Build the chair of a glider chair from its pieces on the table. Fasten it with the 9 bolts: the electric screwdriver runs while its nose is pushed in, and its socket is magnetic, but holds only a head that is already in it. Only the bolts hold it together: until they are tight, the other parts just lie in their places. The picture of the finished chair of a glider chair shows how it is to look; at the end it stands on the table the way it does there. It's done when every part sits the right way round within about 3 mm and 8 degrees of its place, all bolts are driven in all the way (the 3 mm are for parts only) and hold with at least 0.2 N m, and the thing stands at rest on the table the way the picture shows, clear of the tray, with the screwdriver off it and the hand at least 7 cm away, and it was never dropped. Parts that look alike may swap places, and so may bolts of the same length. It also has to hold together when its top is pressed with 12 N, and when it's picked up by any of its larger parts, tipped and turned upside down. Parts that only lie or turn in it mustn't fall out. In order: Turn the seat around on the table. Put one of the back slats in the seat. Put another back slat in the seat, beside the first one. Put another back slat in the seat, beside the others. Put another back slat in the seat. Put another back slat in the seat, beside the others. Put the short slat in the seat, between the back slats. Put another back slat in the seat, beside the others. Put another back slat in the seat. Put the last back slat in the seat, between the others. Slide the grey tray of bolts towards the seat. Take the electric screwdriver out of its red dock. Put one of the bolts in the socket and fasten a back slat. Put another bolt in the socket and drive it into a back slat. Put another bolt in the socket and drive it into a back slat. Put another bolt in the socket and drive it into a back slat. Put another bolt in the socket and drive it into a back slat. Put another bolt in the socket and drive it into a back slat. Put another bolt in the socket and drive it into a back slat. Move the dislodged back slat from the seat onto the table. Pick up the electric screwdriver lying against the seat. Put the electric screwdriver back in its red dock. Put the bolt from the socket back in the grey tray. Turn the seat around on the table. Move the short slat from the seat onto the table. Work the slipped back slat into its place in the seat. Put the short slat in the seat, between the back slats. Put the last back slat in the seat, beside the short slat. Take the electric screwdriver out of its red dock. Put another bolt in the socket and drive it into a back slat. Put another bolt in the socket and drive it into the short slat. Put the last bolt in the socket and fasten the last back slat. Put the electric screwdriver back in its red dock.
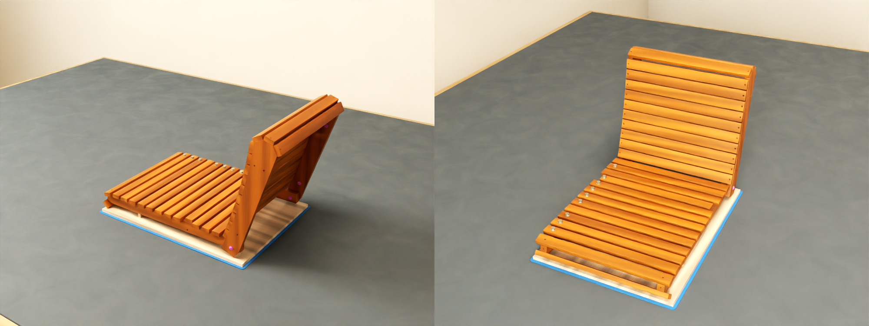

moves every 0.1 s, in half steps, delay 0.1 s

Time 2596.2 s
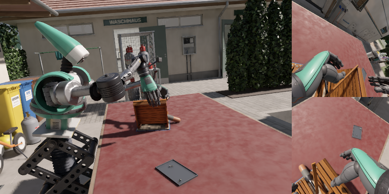C513 R509565516510586550528545416089t515494625i521597627m504599626r487600622l472599605e466532438 L523574558488529405409459499016t515469624i521438625m504438625r487437621l473435610e426571627

L485506509526496529500
L487506508522498524500
L488504507519500522500
L491504503515500517500
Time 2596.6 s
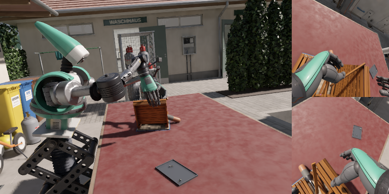C513 R509565516510586550528545415089t515494625i521597627m504599626r487600622l472599605e466532438 L520576560483543411419443488016t515469624i521438625m504438625r487437621l473435610e429563629

L494502501510500511500
hold
L500500500502500501500
hold
